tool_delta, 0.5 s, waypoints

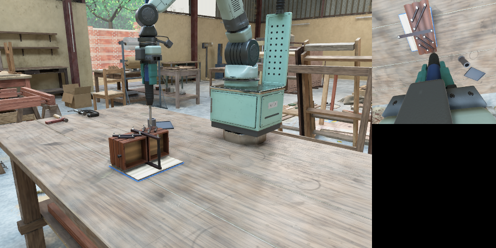R -136 103 1006, 0 100 0, -72 0 70, 31. Camera 389, 0 26 97, 100 1 0

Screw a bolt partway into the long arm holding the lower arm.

R500500499500500500469
